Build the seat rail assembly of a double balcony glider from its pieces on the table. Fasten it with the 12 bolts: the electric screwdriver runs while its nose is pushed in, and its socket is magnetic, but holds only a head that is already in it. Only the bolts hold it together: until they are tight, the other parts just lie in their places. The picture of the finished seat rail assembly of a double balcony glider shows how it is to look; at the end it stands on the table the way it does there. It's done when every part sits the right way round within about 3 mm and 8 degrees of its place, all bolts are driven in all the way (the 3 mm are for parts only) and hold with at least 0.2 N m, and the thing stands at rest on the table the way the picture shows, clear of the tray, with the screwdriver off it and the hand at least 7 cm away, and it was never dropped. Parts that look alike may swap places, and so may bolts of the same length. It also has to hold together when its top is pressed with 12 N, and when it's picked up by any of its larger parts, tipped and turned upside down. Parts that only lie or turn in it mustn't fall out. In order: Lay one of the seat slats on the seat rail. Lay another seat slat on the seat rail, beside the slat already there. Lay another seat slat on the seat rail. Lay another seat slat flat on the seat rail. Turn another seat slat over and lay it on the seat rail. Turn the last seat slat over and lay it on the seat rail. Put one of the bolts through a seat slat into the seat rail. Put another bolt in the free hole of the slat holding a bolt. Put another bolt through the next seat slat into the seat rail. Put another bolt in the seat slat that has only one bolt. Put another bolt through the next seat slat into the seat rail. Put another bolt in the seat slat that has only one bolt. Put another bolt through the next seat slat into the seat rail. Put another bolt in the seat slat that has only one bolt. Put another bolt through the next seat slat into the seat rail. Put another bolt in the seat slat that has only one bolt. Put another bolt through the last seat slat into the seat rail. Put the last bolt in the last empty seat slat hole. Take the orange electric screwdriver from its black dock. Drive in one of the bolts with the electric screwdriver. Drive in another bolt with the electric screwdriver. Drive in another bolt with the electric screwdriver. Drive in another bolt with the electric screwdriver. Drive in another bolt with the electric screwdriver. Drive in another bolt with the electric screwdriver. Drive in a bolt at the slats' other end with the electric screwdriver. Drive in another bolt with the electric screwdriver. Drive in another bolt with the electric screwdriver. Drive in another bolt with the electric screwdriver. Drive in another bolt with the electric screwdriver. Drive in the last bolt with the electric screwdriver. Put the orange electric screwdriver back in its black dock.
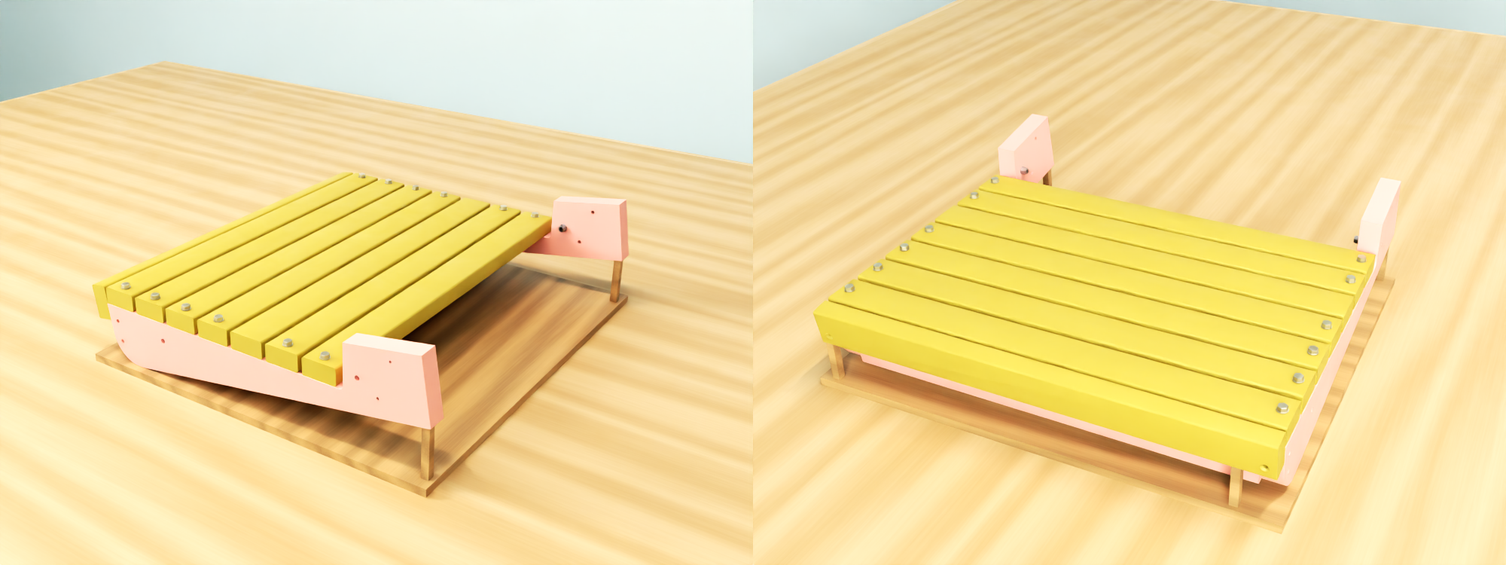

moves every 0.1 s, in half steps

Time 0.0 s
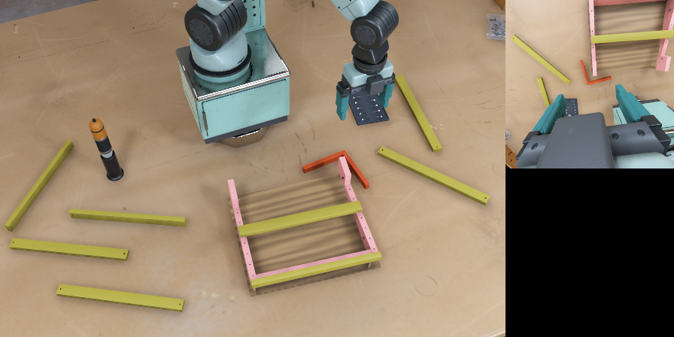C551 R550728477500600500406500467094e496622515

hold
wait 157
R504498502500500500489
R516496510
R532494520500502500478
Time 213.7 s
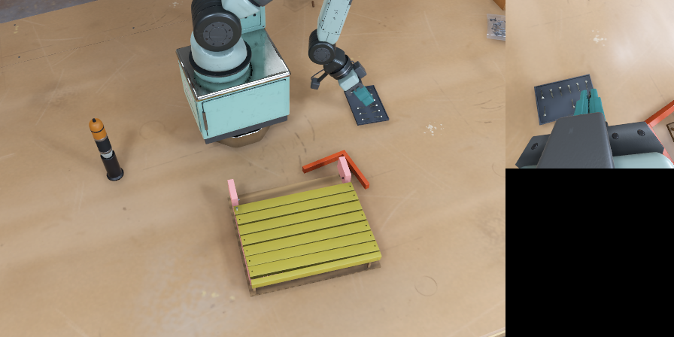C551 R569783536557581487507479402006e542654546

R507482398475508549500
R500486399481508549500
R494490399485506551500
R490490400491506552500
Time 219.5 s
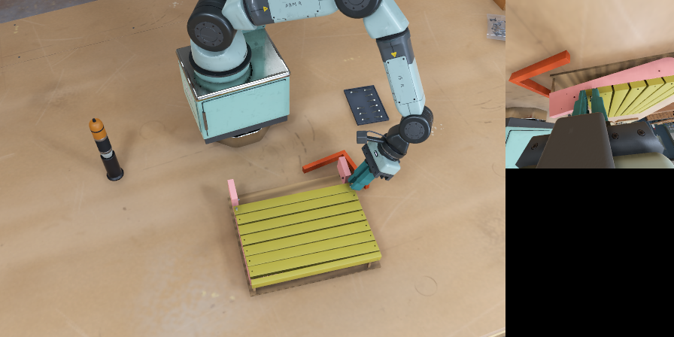C551 R550785466445583488522501402011e549673511

hold
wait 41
R501498502500500500504
R506486501
R511474504
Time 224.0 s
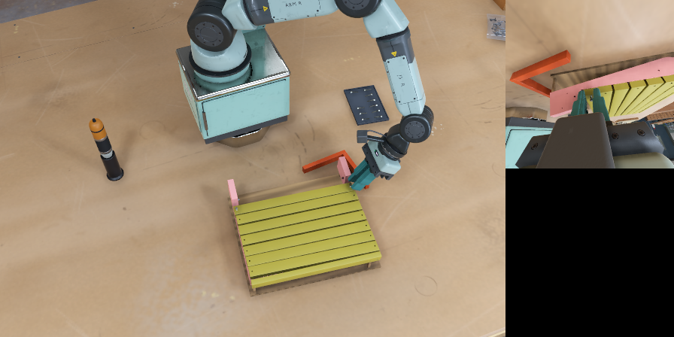C551 R550784466445583489522501402015e548672512

R516472510497500497497
R518480519498498494500
R526488535496498485500
R536496556492498478500
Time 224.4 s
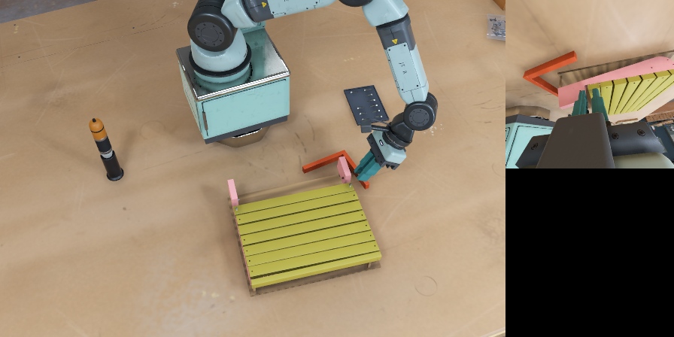C551 R554780471450586486522497403012e547667516

R544498575491496471500
R548498587493496467500
R545500592496498467500
R540502596498498466500
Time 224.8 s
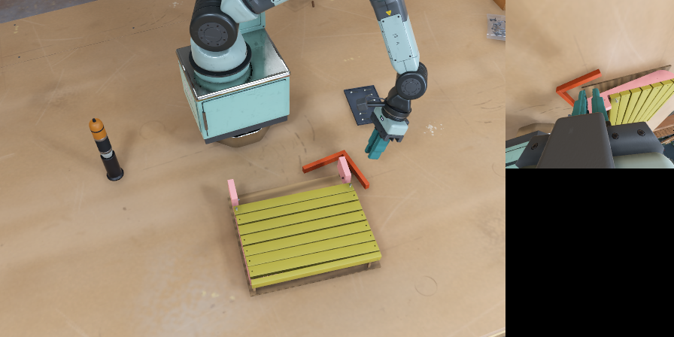C551 R564780488471594481523487403012e544657528

R535502596502498465500
R531502601505498465500
R524506602509498467500
R518510607512498467500
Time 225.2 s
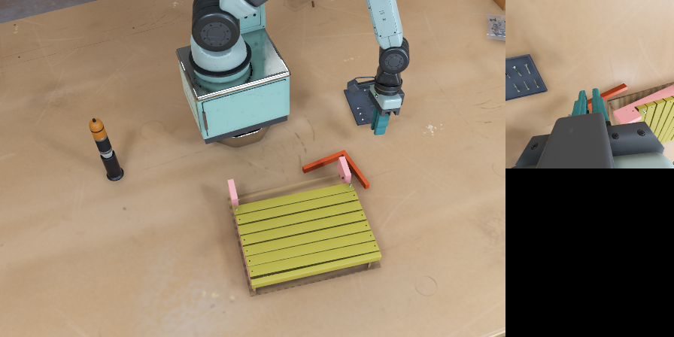C551 R570780510496599484520485403012e539650537

R513512604516498469500
R510514606517498470500
R505518594518500475500
R502522587518498478500
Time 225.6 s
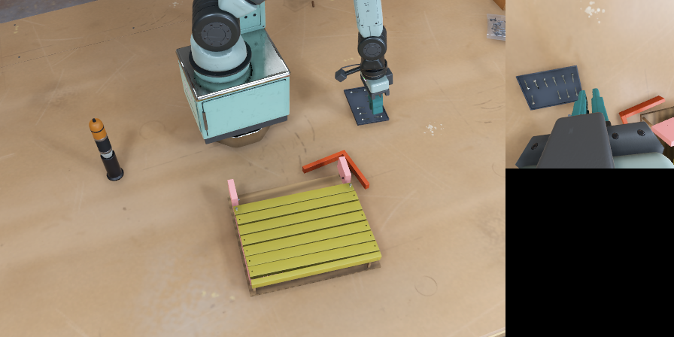C551 R572783532517598495519492402012e538648539

R499526568517498483500
R498526551514500489500
R498522533509500492500
R500516516
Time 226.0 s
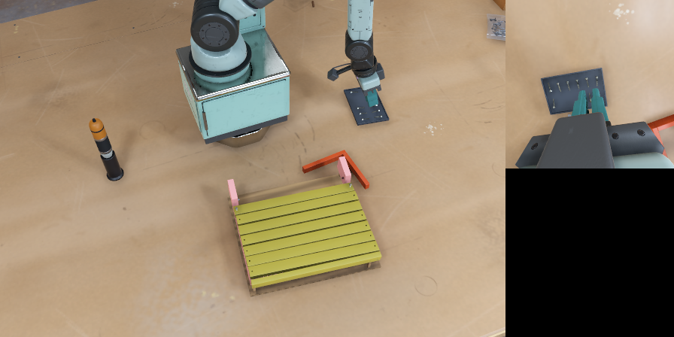C551 R572788543527596504519499402012e541652535

hold
hold
hold
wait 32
R500502500
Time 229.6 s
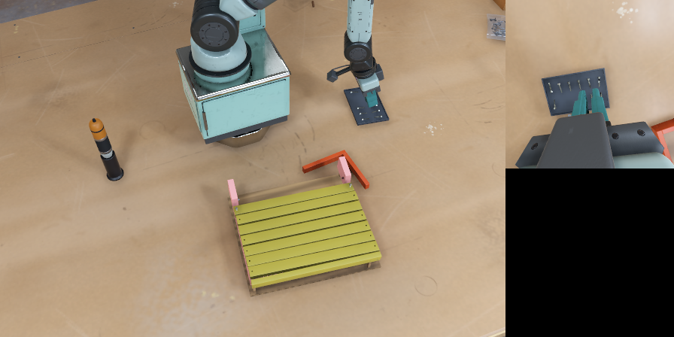C551 R572790544527596505519500402012e542653535

R494508499502500493500
R485514497503500485500
R479520497503500479500
R478526495505498478500
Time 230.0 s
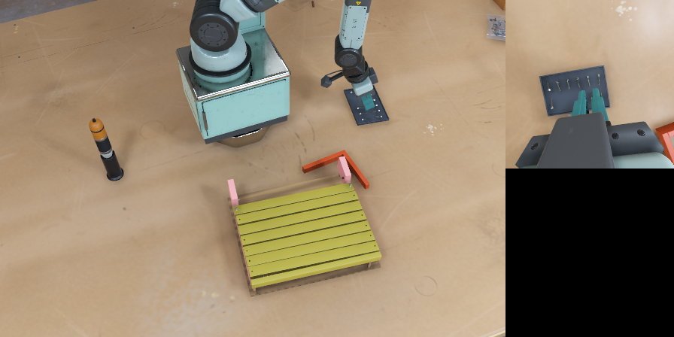C551 R569792543536593506519499402012e544657531

R483526498504498483500
R492522499502500490500
R498514501
hold
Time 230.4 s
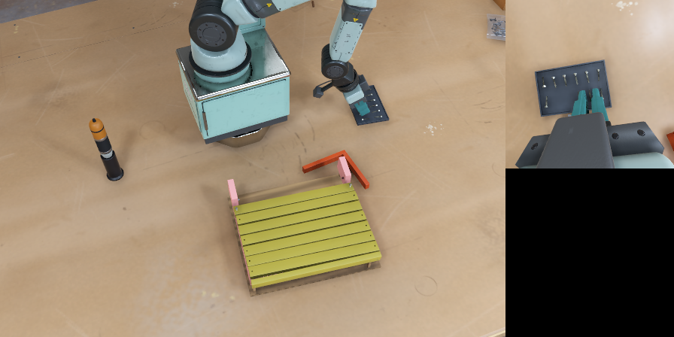C551 R567797543543590508519500402012e548664527

hold
hold
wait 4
R500504500
R500508500
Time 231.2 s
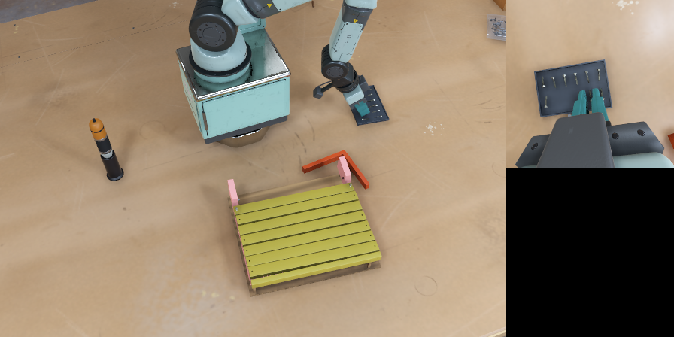C551 R567798543543590508519500402012e548664527

R500508500
R500506500
R500506500
R500506500
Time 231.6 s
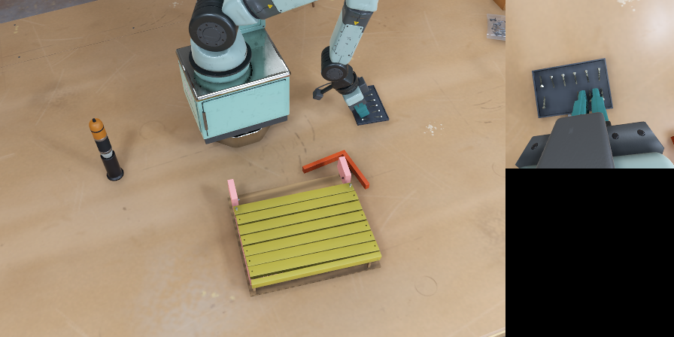C551 R567799543543590508519500402012e549666527

R502506499
R500500500
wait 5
R500500500500500500497
hold
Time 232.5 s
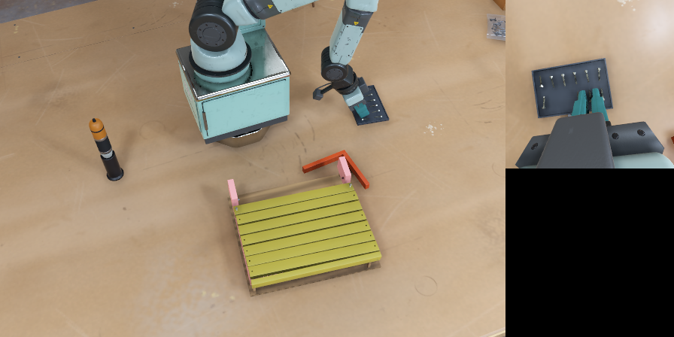C551 R567799543543590508519500402012e549666527

hold
R500500500500500500497
hold
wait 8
R500494500
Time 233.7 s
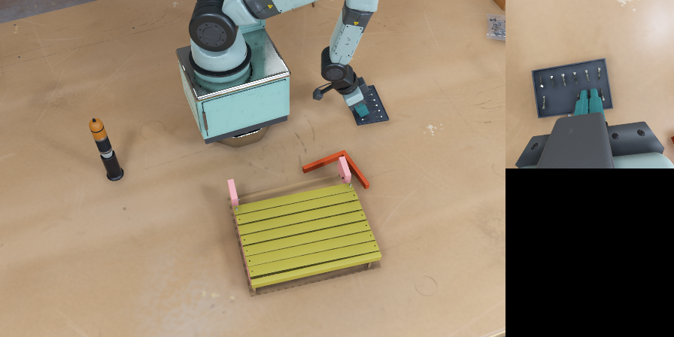C551 R567799543543590508519500402006e549666527

R498484501
R499484511500502500500
R500488526500504500500
R498496538501508502500
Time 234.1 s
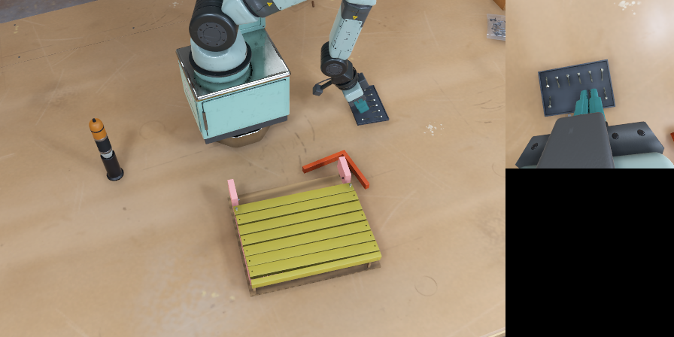C551 R567796545543590508518500402006e548663529

R496500545500510500500
R497500541500512500500
R501500530500512500500
R501500520500510500500
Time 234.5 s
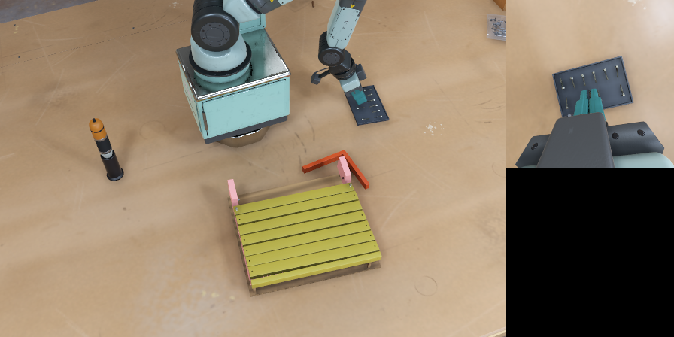C551 R566796554544590504510500400006e548663539

R499504511500508500500
hold
R500502500
hold
hold
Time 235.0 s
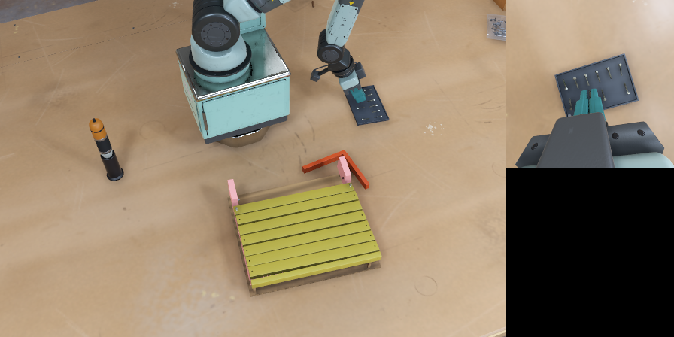C551 R566797555544590503506500400006e548664541

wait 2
R500502500
R500508500
R500510500
R498510501
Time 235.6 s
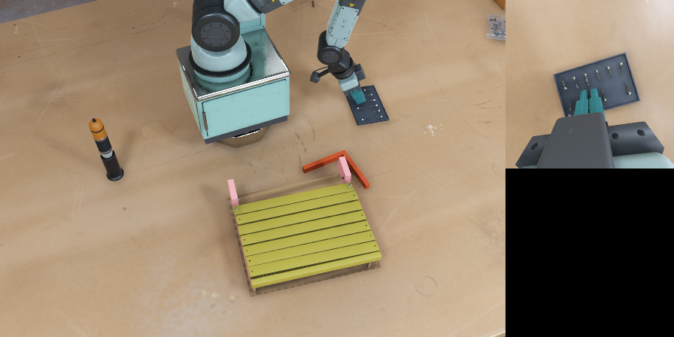C551 R566798555544590503506500400006e549665541

R498506501
hold
R500502500500500500506
hold
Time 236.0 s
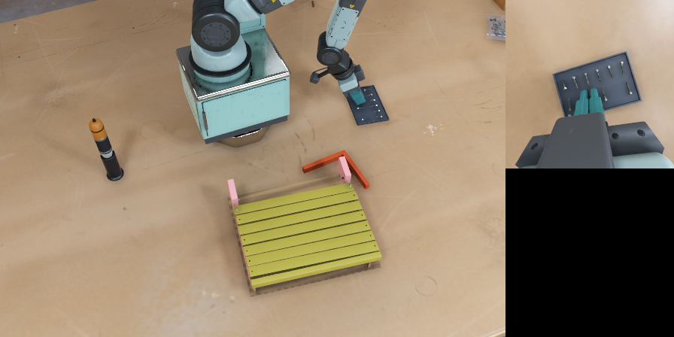C551 R566799555544590503506500400007e549666541

hold
hold
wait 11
R500494500
R500484500
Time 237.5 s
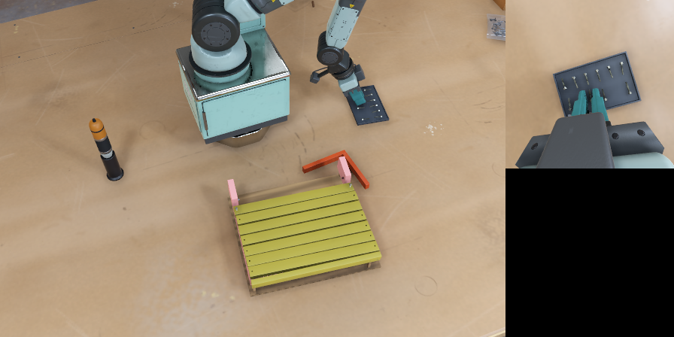C551 R566798555544590503506500400012e549666541

R501470502
R503454503
R505452503499500506500
R511460501499500514500
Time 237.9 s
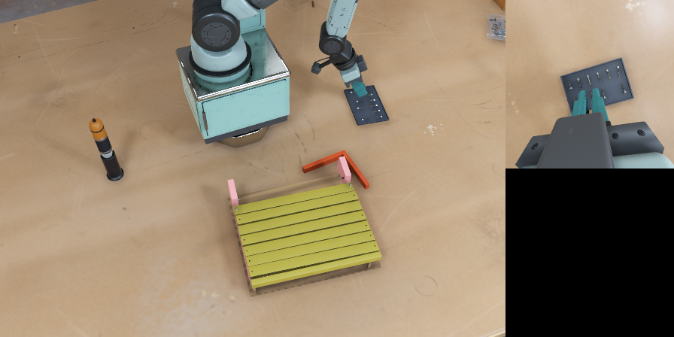C551 R567789556541591503506500400012e544657542

R518474500498500520500
R518492500499500521500
R514506501500500518500
R508514501
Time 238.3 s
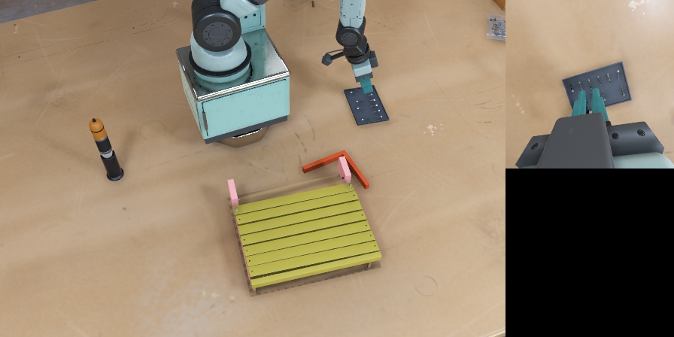C551 R570788556529596502506500400012e540652546

R504514499500500503500
hold
R500500500
hold
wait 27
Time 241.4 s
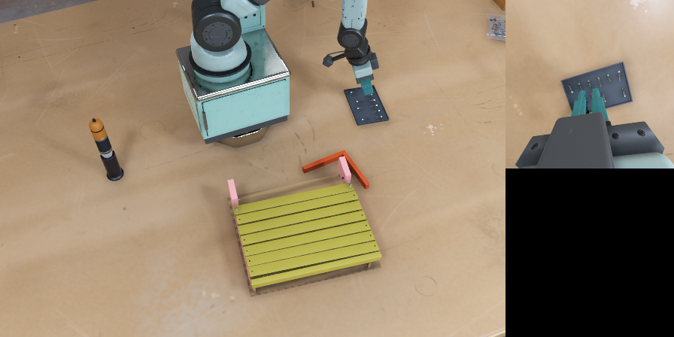C551 R570789556528596502506500400012e541653546

R497502500501500494500
R496504498501500486500
R494506499501500476500
R492508499501500470500
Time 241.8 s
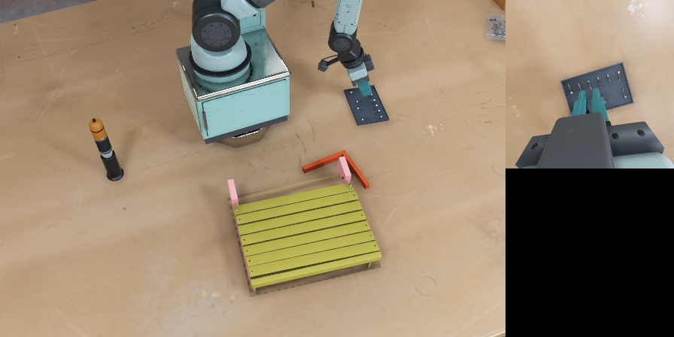C551 R569790556540592503506500400012e543655543

R492506499502500467500
R492506499502500467500
R492506499502502467500
R490506500502502467500
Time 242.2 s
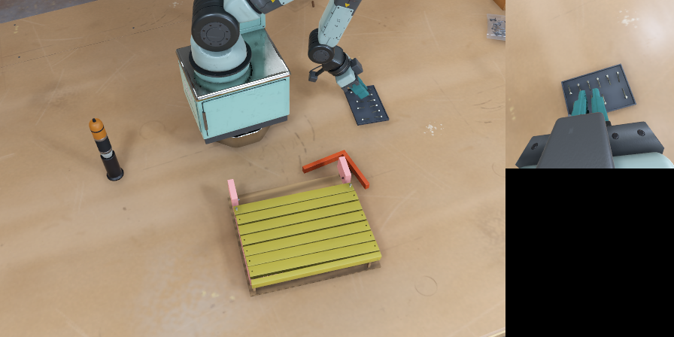C551 R568792555560580503505500400012e549665540

R490506500502500467500
R492506499501500470500
R493508498502500477500
R494512499500500482500
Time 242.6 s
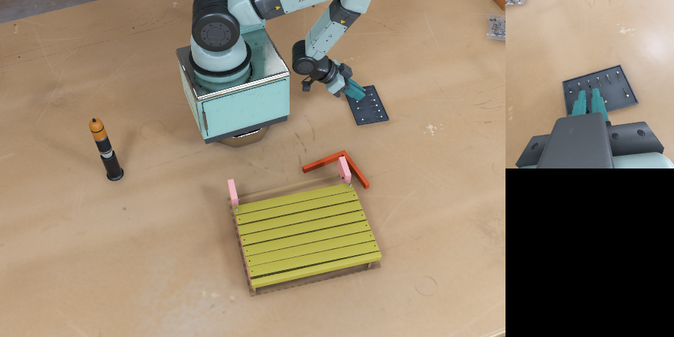C551 R566793555574567504506500400012e554678542

R497514497
R499514498501500494500
R500510500
R500504500500500500500
